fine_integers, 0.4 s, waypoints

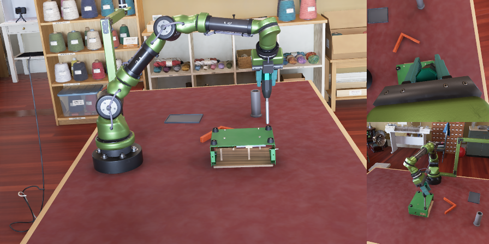R 511 51 246, -1 50 -86, 100 1 0, 36. Camera 380 -1506 680, -9 94 -34, 99 7 -8
51128,5113,24557,-19168,-19315,-5141,3580

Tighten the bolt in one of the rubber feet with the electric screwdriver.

51234,5115,24365,-19307,-19241,-5133,2581
